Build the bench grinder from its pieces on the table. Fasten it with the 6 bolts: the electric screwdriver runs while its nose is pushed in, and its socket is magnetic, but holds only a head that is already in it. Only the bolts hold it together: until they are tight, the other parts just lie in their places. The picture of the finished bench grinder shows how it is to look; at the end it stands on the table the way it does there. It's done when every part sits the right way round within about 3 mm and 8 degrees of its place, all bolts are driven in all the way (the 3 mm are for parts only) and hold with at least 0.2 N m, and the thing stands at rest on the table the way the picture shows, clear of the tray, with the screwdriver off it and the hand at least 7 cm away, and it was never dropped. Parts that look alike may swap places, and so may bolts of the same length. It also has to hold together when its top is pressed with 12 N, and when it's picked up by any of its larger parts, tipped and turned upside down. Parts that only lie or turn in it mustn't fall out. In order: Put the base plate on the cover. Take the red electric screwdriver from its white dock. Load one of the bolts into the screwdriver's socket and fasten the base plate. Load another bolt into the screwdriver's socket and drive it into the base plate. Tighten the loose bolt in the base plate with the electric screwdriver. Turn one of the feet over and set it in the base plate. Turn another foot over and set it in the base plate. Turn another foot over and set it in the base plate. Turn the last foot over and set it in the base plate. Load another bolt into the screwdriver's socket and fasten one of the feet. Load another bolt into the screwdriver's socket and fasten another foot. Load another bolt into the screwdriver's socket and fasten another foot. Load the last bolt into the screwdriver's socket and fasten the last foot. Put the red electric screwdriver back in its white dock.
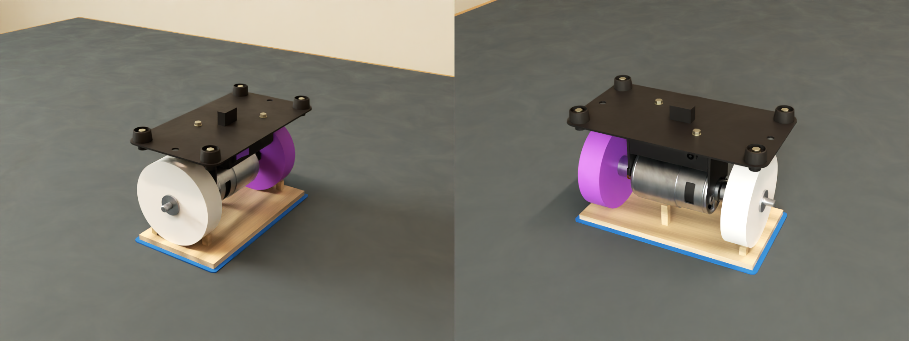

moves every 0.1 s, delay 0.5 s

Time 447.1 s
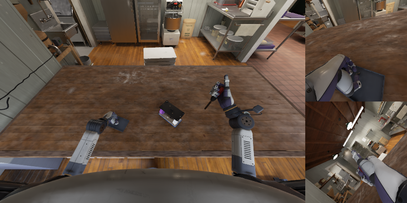C552 R573590348413479544547484587000t568594580i522540575m505533560r488530558l473540569e583630230 L434671341534593514537501407003t517466607i518440608m507456574r490460566l479461559e411629229 E500552

L500503499
L500503500
L500502500
L500500500
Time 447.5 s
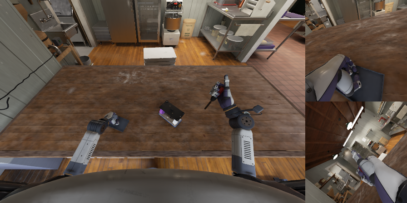C552 R573590348413479544547484587000t568594580i522540575m505533560r488530558l473540569e583630230 L435672341534593514537501407003t517466607i518440608m507456574r490460566l479461559e412629229 E500552

hold
hold
hold
hold
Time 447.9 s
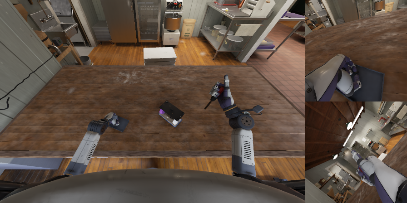C552 R573590348413479544547484587000t568594580i522540575m505533560r488530558l473540569e583630230 L435673341534593515537501407002t517466606i518440608m507456574r490460566l479461559e412629229 E500552

hold
Li500501500
L500502500t500498499i500503499m500500499r500500499l500500499
L500504500t501496498i501505498m500500497r500500497l501500497
L500505500t501495498
L500506500m500500497r500500497
Li500502500m500500497r500500497l501500498
Lm500500497l500500498
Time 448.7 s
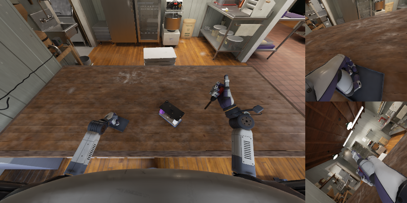C552 R573590348413479544547484587000t568594580i522540575m505533560r488530558l473540569e583630230 L435673341534593514537501407002t517466606i518441608m507456574r490460566l479461559e412629229 E500552

Lt499500501i500500501m500500497r500500497l500500498
L500505499m500500497l500499498
Lt499501502i499498502r500499498
L500506499t499502502r500499500l500499500
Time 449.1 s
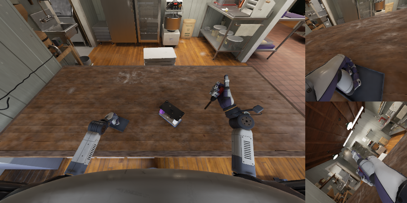C552 R573590348413479544547484587000t568594580i522540575m505533560r488530558l473540569e583630230 L435674341534593515537501407000t519461604i519445605m507456571r490460562l479461556e412629230 E500552

Lm500500502r500499501l500500501
Lt499503502i499497502m500500505r500501503l500500503
Lr500501506l500501503
Lt499503503m500500502
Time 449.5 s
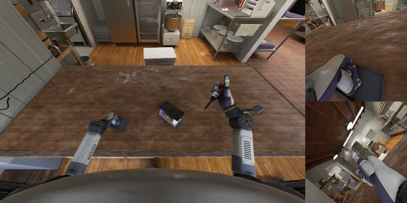C552 R573590348413479544547484587000t568594580i522540575m505533560r488530558l473540569e583630230 L435674341534593515537501407000t519460604i519446605m507456567r490460559l479460553e412629230 E500552

Lt499504503i499496503m499500502r500499503l500500502
Lt499503503i499497503m499500503r500500502l500500503
Lm500500502l500500502
L500505499t499499503i500502503m500500502l500501502
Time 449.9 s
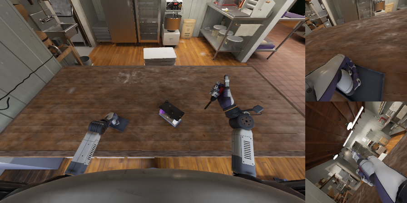C552 R573590348413479544547484587000t568594580i522540575m505533560r488530558l473540569e583630230 L435674341534593515537501407000t518460604i519446606m507456570r490460562l479460556e412629230 E500552

Lt499498502i500502502
L500506499i500503501
Lt499501500i499500500
Lt499499499i500502499m500500499r500499499l501499499
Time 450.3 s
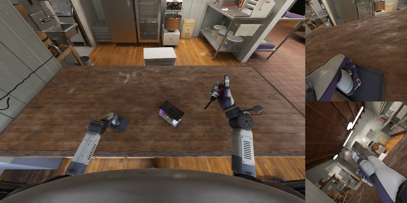C552 R573590348413479544547484587000t568594580i522540575m505533560r488530558l473540569e583630230 L435674341534593515537501407000t518460604i519446606m506457573r490460566l478460558e412629230 E500552

L500506499t500497498i501504498m500500497r500500497l501500497
hold
Lm500500497r500500497l501500497
Lm500500497r500500497l501500497
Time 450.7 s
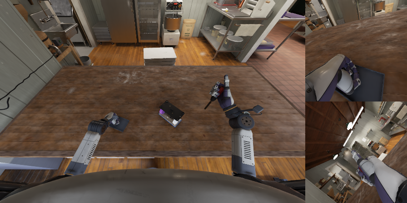C552 R573590348413479544547484587000t568594580i522540575m505533560r488530558l473540569e583630230 L434673342534593515537502407000t518460606i519447608m506457574r490460566l478461560e412629230 E500552

Lm500500497
Lm500500497r500500497l500500498
Lm500500497r499500497l500500498
L500505499t500493497i501506497m500500497l500499498e518506497
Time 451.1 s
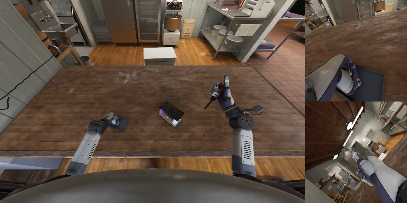C552 R573590348413479544547484587000t568594580i522540575m505533560r488530558l473540569e583630230 L435673341534593515537501407000t518460605i519447607m506457571r491460563l479461557e412629230 E500552

L500502499t501488494i502511494m500499498r499499498
L500500499t502484491i503514491m500499498l500499499
L500497499m500499498r500499499l500499499
L499495499t502484490i503515490r500499498
L499494499l500499499
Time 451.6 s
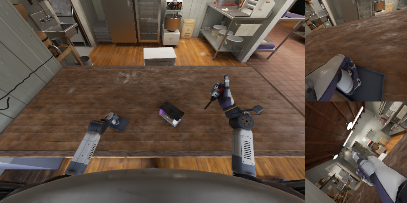C552 R573590348413479544547484587000t568594580i522540575m505533560r488530558l473540569e583630230 L434674341534593515537501407000t518460605i519447607m506457567r490460560l479461554e414629230 E500552

L500495500r500499499
Lr500498499l500499499
Lm500500499
hold
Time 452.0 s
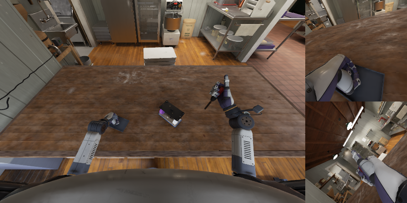C552 R573590348413479544547484587000t568594580i522540575m505533560r488530558l473540569e583630230 L435673341534593514537501407000t518460606i519447608m506456564r490460558l479460552e416630229 E500552

hold
hold
hold
hold
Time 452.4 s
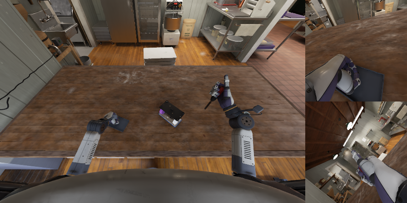C552 R573590348413479544547484587000t568594580i522540575m505533560r488530558l473540569e583630230 L434671341534593514537501407000t518460606i519447608m506455563r490458556l478458551e416630229 E500552

hold
hold
hold
hold
hold
hold
hold
hold
hold
Lt502484489
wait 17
R499500500
R493500499499497498500 L501498500500502500500
R484500497499494496500 L503495500499504500500
R471500495498490493500 L508493500498511500500
R459501492497486490500 L513493499497517500500
R450502490497482488500 L518495499496525500500
R446504487498481487500 L521497499496529499500
R447506485498481488500 L522499499496531499500
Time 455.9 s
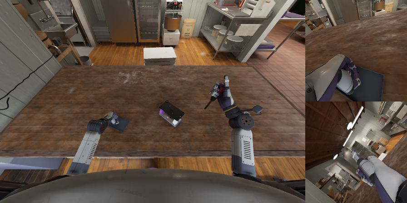C552 R572590348412479543547484587000t568594580i522540575m505533560r488530558l473540569e583630230 L435671341534593514537501407000t518460606i519447608m506455563r490457556l478458551e416630229 E500552

R447508482499481487500 L524499498497531499500
R450509479500481487500 L524499497498531500500
R450510476501481487500 L524500497499531500500
R452512474502481487500 L524500498499531500500
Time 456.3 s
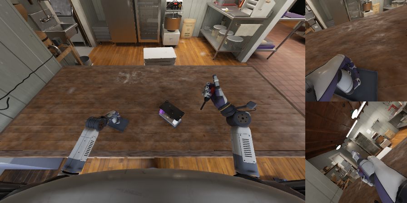C552 R555591344403492525526483595000t568594580i522540575m505533560r488530558l473540569e591627232 L440669340536593501512496401000t518460606i519447608m506455563r490457556l478458551e405626237 E500552

R452514471503480487500 L525501498499531500500
R454515470505480487500 L525500498500531500500
R455517469506480487500 L525500497500530499500
R458519468507480488500 L525499497501529499500
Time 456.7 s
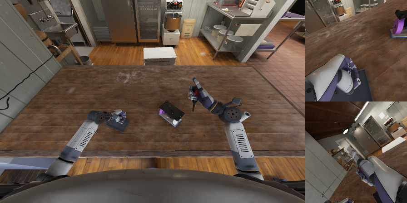C552 R537594337400507503502482598000t568594580i522540575m505533560r488530558l473540569e595626235 L448669339534593485477493403000t518460606i519447608m506455563r490457556l478458551e399622245 E500552

R461521466507479488500 L525499498501528499500
R464524463508479488500 L524499498501527499500
R467526461509479489500 L524499498501526498500
R469528462511479490500 L524500497501525498500
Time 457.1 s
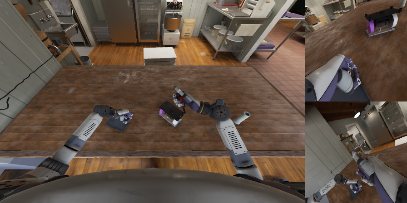C552 R517601324406525476470480593000t568594580i522540575m505533560r488530558l473540569e597624242 L458669337522593471436491424000t518460606i519447608m506455563r490457556l478458551e400619260 E500552

R471530463511478491500 L525501497502524497500
R475532465512478491500 L524505497502521497500i503514490
R479535466513478492500 L521509497502518497500
R482537467514478493500 L515512497501513498500
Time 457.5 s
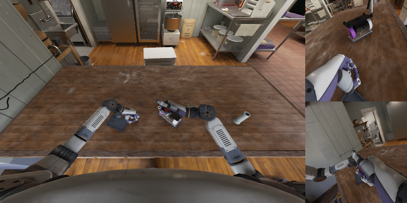C552 R502611309421541455443478579000t568594580i522540575m505533560r488530558l473540569e595625247 L467669336511593465413493452000t518460606i519447608m506455563r490457556l478458551e406618271 E500552

R484538469514478495500 L509512497501509498500
R488539472514479496500 L504510498
R490540475514479497500 L502507499
R493543478515478498500 L500504500500500500500t503484489
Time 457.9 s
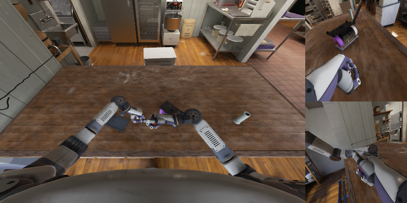C552 R493623295442557442421476556000t568594580i522540575m505533560r488530558l473540569e591626251 L476670335504594465402497480000t518460606i519447608m506455563r490457556l478458551e414618279 E500552

R494544483515478499500
R494545488514479500500
R494543492513482501500
R494536499510486502500
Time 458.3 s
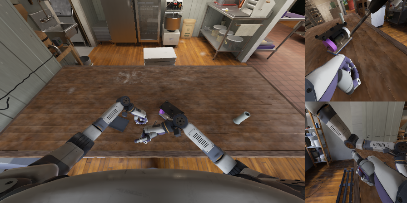C552 R488639283463570440407473526000t568594580i522540575m505533560r488530558l473540569e587627254 L479674334502594465400499491000t518460606i519447608m506455562r490457556l478458551e418618281 E500552

R496528506507491501500i500500497 Li503514491
R498519512504495500500
R499514514
R499509511
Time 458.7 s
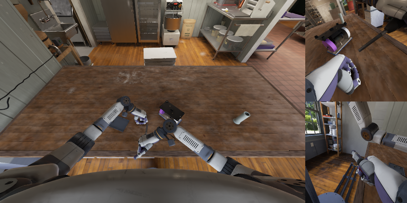C552 R486654277478580444404472498000t568594580i522540575m505533560r488530558l473540569e583628257 L479674334502594466400499492000t518460606i519448607m506455562r490457556l478458551e418618281 E500552

R499505508
R500502505
R500500503501501501500
hold
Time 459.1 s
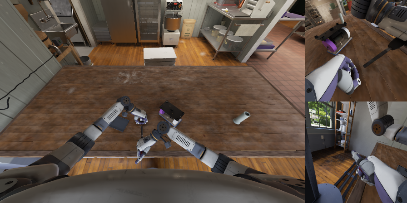C552 R485666278485585450406472481000t568594580i522540575m505533560r488530558l473540569e578629261 L479674334502594466400499492000t518460606i519448607m506455562r490457556l478458551e418618281 E500552

hold
R500500501501500500500
hold
R500501501
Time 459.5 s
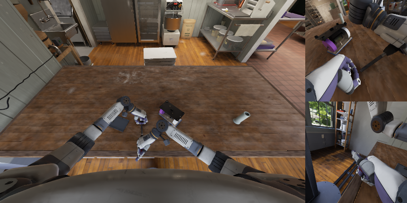C552 R484669282485585450406472481000t568594580i522540575m505533560r488530558l473540569e576629263 L479674334502594466400499492000t519460606i519448607m506455562r490457556l478458551e418618281 E500552

hold
R500501500
R500502500
L500503500
R500502501
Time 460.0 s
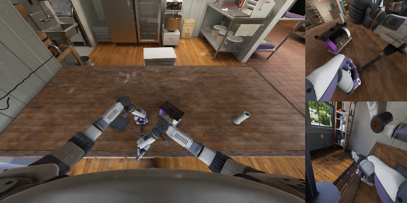C552 R484669282484585450406471481000t568594580i522540575m505533560r488530558l473540569e576629263 L479674334502594466400499492000t519460606i519448607m506455562r490457556l478458551e418618281 E500552

R500502501
R501502501
R501502500
R501502500
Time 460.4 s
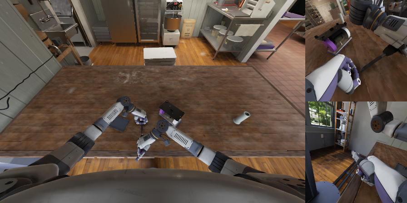C552 R484670282484585450406471481000t568594580i522540575m505533560r488530558l473540569e576629263 L479674334502594466400499492000t519460606i519448607m506455562r490457556l478458551e418618281 E500552

R500499501 L500500501500500500500
Rr500502497
hold
L500500500t502484488
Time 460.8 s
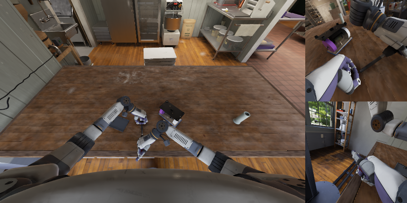C552 R484671282484586451406471481000t568594580i522540575m505533560r488530557l473540569e576629262 L479674334502594466400499492000t519460606i519448607m506455562r490457556l478458551e418618281 E500552

hold
hold
R500500500
hold
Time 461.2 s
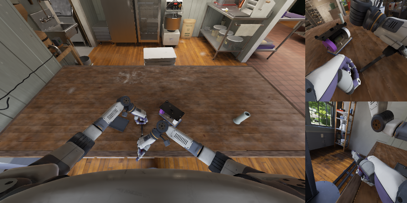C552 R484671282484585451406471481000t568594580i522540574m505533560r488530557l473540569e576629262 L479674334502594466400499492000t518460606i519447608m506455562r490457556l478458551e418618281 E500552

L500501500
hold
hold
hold
hold
L500502500
hold
L500501500
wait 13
R500499501
R500499504
R499500506
R499500508
R499500508
R499500509500500500500
hold
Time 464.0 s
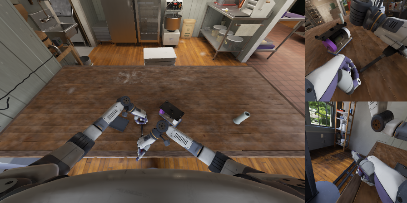C552 R484671282484586451406471481000t568594580i522540574m505533560r488530557l473540569e576629262 L479674334502594466400499492000t518460606i519447608m506455562r490457556l478458551e418618281 E500552

R500499504
hold
R500499503 L501502497
R500500504
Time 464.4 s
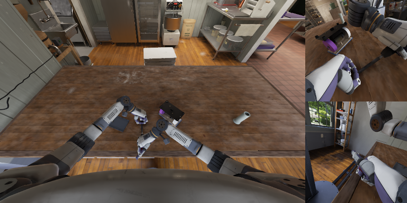C552 R484671284484586451406471481000t568594580i522540574m505533560r488530557l473540569e575628264 L479674335502594466400499492000t518460606i519447608m506455562r490457556l478458551e418618282 E500552

R500500505
hold
hold
R500499504
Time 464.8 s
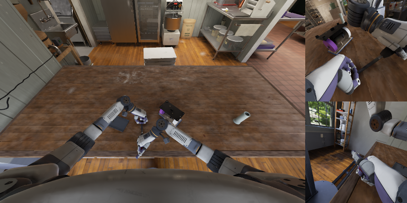C552 R484671285484586451406471481000t568594580i522540574m505533560r488530557l473540569e575628264 L479674335502594466400499492000t518459606i519447608m506455562r490457556l478458551e418618282 E500552

L500502497
R500499505
R500500505 Li503514491
Lt503486490i502512492
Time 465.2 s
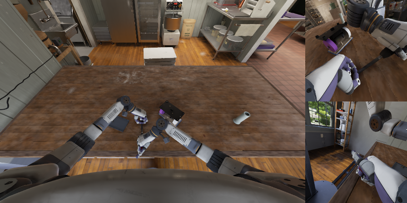C552 R484671285484586451406471481000t568594580i522540574m505533560r488530557l473540569e574628265 L479674335502594466400499491000t517459606i519447608m506455562r490457556l478458551e418618282 E500552

Lt503488492i502511493m500500501
Lt503489493i502510494r500500501l500500501
Lt502491494i501509495m500500502l501501501
Lt501492496i501510494m500500502r500500502l501501502
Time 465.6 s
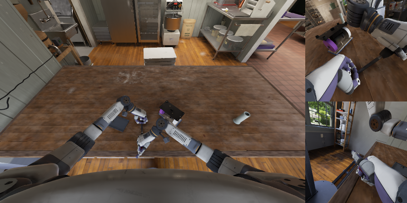C552 R484671285484586451406471481000t568594580i522540574m505533560r488530557l473540569e574628265 L479674335502594466400499491000t517459605i519447608m506455562r490457556l478458551e418618282 E500552

Li502510494
R500500503 Lt502491495i502511493
R500499501 Lt501490494
R501499500 Lt502490495r500501500
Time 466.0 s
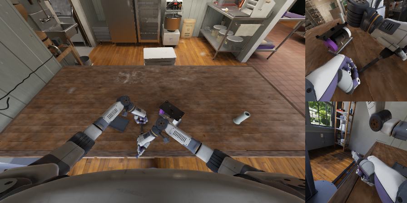C552 R484671285484586451406471480000t568594580i522540574m505533560r488530557l473540569e574628265 L479674335502594466400499491000t517458604i519448607m506455564r490457557l478458551e418618282 E500552

R501500499 Lt501495498i501505497m500501503r500501502l500500502
R500500499 Lt501504501i500495500m500500504r500501504l500501504
Lt501509502i499491501m500502505r500501506l500501503
Lm500500507
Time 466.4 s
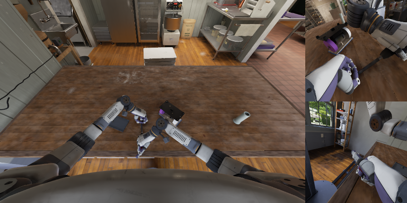C552 R484671285484586451406471480000t568594580i522540574m505533560r488530557l473540569e574628265 L479674335502594466400500491000t517458605i519449607m506455565r490457558l479459553e418618282 E500552

Lt500509503r500501503l500500502
Lt500507503m500500502r500500502
L500502499m500500501r500500502
Lr500500501l500500501
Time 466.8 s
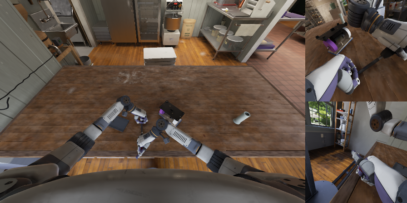C552 R484671284484586451406471480000t568594580i522540574m505533560r488530557l473540569e575628264 L479674335502594466400499492000t517459603i519445607m506456569r490459562l479460556e418618281 E500552

R501500499 Li499499501
R501499497 L500501500t500501501i499498501
R502495491 L499499501l501501501
R502492487 L499496502
